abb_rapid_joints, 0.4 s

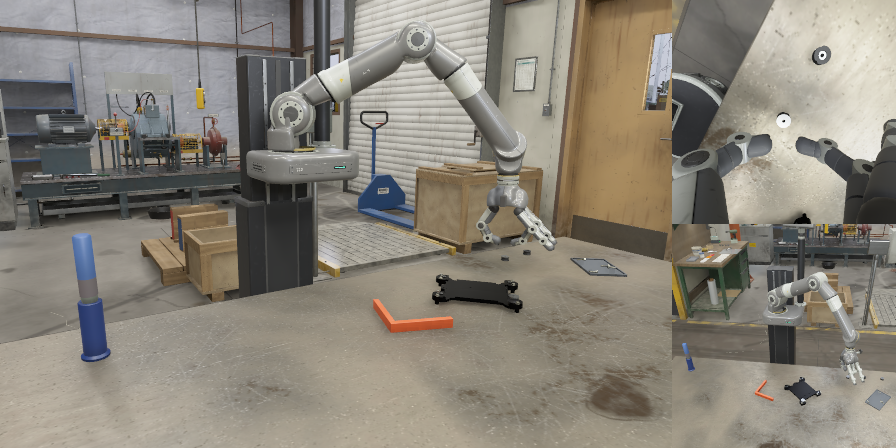R joints -59 54 -2 87 -10 42 15, 399 521 52, 3 2 -100, 85 52 4, 27, tips 0 -26 158, 30 124 157, 0 24 160, -30 124 158. Torso joints 795. Base. Camera 1361 -598 426, -85 48 -22, 49 87 0
MoveAbsJ [-58.5,54.4,-1.6,87.4,-10.4,41.9,15.3], vmax, fine, tool0;
g_MoveTo 27.4;
Set_thumb [0.0,-26.5,158.0];
Set_index [30.3,124.3,157.3];
Set_middle [0.0,24.2,160.3];
Set_ring [-30.3,123.6,158.1];
Set_torso [795.3];
Set_base [0.0,0.0,0.0];

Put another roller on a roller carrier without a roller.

MoveAbsJ [-58.8,55.8,-1.5,86.4,-10.2,41.4,15.8], vmax, fine, tool0;
g_MoveTo 27.6;
Set_thumb [0.0,-26.6,157.9];
Set_index [30.3,124.4,157.4];
Set_middle [0.0,24.4,160.2];
Set_ring [-30.3,125.5,156.8];
Set_base [0.2,0.0,0.0];
